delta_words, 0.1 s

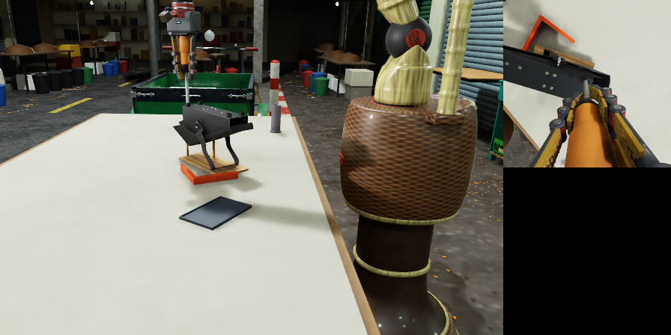R -196 129 1279, 2 100 1, -89 1 45, 25. Base. Camera 400, 0 31 95, 100 -1 0

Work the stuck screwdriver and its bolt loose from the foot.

R away 1 tipaway 0 close 18 B500500500
